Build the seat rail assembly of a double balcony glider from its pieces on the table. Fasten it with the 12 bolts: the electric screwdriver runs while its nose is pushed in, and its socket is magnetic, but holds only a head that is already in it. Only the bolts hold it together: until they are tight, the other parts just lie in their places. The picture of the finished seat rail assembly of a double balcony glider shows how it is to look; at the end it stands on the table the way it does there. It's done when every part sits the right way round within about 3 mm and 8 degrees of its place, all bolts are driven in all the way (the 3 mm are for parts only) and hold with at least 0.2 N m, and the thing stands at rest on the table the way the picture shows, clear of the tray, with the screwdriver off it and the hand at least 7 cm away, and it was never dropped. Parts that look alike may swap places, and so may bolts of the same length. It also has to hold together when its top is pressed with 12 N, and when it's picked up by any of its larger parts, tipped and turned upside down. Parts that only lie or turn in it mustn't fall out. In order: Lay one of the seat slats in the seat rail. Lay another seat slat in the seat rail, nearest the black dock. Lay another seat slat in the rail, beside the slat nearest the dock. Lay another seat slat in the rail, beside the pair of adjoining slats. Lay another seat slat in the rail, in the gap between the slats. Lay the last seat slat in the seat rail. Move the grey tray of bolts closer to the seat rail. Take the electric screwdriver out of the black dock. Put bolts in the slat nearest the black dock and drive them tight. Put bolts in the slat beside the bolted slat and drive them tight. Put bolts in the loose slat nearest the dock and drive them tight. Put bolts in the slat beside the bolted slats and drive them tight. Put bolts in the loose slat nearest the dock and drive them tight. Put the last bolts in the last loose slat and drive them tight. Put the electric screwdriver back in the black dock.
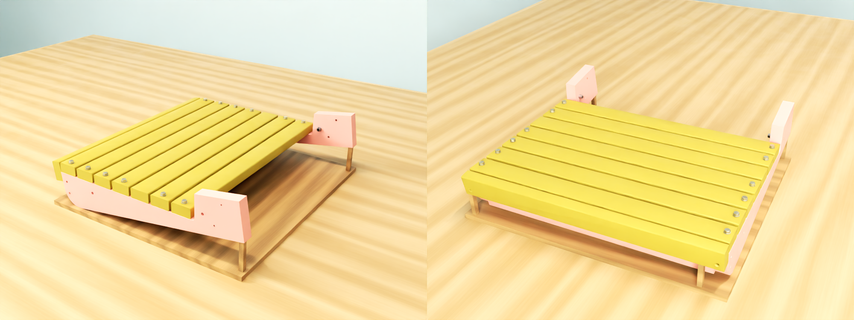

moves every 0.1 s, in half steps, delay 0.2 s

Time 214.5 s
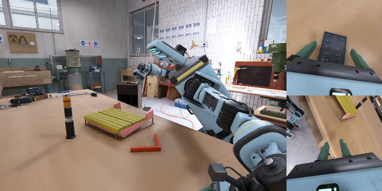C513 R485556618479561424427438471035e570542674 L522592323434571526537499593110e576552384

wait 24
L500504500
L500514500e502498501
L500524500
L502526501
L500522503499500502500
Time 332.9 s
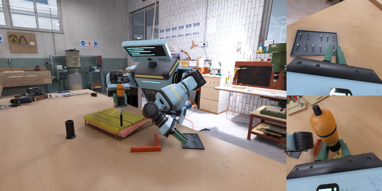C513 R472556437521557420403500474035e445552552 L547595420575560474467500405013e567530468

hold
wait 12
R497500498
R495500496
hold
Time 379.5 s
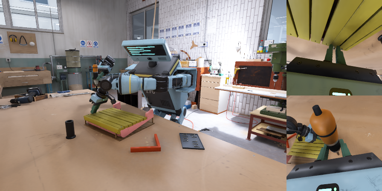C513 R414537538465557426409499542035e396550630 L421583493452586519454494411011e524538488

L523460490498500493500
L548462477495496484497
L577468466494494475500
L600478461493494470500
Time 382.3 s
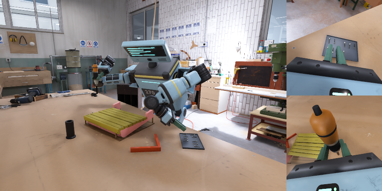C513 R414537538465557426409499542035e396551629 L552592442579560489487500401013e574525469

hold
hold
hold
hold
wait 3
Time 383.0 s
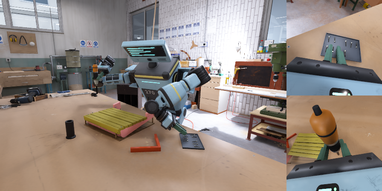C513 R414537538465557426409499542035e396551629 L552594441579560489487500401013e573525468

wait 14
L500504500
L500508503
L500510503500502500500
L502512501
L500510500
L500508500
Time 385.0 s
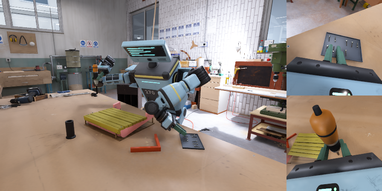C513 R414537538465557426409499542035e396551629 L552596442579560489486500401013e573526468

L498506499
L500506500
L500506500
L502506501
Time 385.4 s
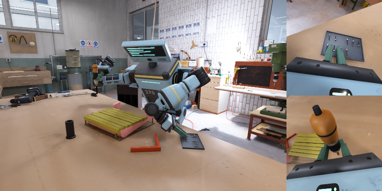C513 R414537538465557426409499542035e396551629 L552597442579560489486500401013e573527468

L500500500
hold
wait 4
L500500500500500500487
hold
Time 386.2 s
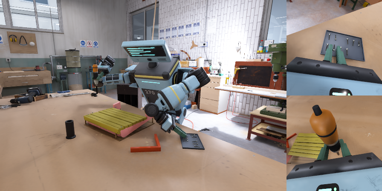C513 R414537538465557426409499542035e396551629 L552598442579560489486500401013e573528468

hold
hold
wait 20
L501490498
L501470498
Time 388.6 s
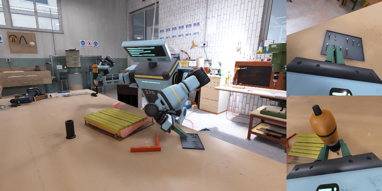C513 R414537538465557426409499542035e396551629 L552598442579560489486500401006e573528468

L490450500502502507500
L473434502506504515500
L456434502510508523500
L444444500512510530500
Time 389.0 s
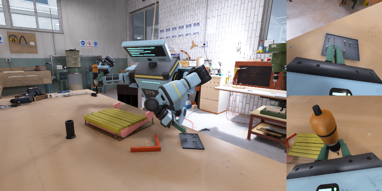C513 R414537538465557426409499542035e396551629 L549588442576564489484501401006e575522469

L439458501513510533500
L439468504514510534500
L436476504514510534500
L438482503514510534500
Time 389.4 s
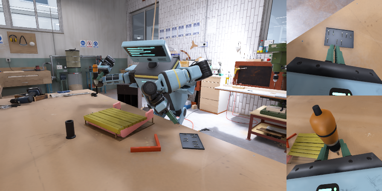C513 R414537538465557426409499542035e396551629 L536578442558581491476506403006e576518470

L436486504514512534500
L436488501514512534500
L436490501514510534500
L436490501514510534500e494502501
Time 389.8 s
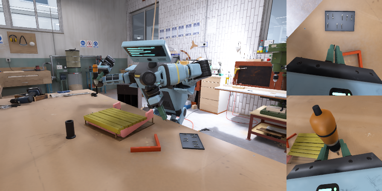C513 R414537538465557426409499542035e396551629 L522574442535594497466509407006e576518470

L436492504513510535500
L436492504513510535500
L438496503514510534500
L435496503514510534500
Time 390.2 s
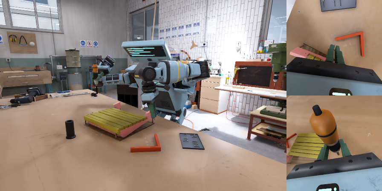C513 R414537538465557426409499542035e396551629 L508573443510599505456509411006e574519470

L435498503514510534500
L435498503513512535500
L435500503513512535500
L435504506514510534500
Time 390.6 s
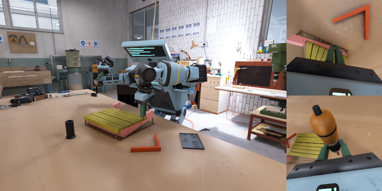C513 R414537538465557426409499542035e396551629 L494572444486598516447506415006e571524469

L441508505514510531500
L448512505511508529500
L458516506509506524500
L472520504506504515500
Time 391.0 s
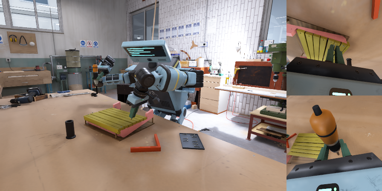C513 R414537538465557426409499542035e396551629 L481574445465590527440501420006e566531468

L486520502504502508500
L494516501
L500512500
L502510501
